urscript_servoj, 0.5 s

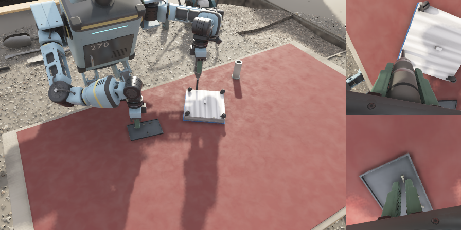R joints 92 11 -62 83 -122 106 172, 543 -45 27, 1 0 -100, -93 38 -1, 10. L joints 105 60 -60 115 89 -108 114, 462 317 166, 0 1 -100, 89 -46 0, 36. Torso joints 349. Base. Camera 1362 -310 909, -63 34 -70, 47 88 1
servoj([1.6043, 0.1966, -1.0843, 1.4433, -2.1320, 1.8420, 3.0006]) # right
rq_move(232) # right
servoj([1.8332, 1.0547, -1.0536, 1.9999, 1.5507, -1.8795, 1.9908]) # left
rq_move(171) # left
set_torso([0.349])
set_base([0.000, 0.000, 0.0000])

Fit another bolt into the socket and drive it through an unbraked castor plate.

servoj([1.6051, 0.1952, -1.0845, 1.4404, -2.1321, 1.8416, 2.9996]) # right
servoj([1.8234, 1.0586, -1.0574, 1.9982, 1.5440, -1.8681, 1.9835]) # left
rq_move(253) # left
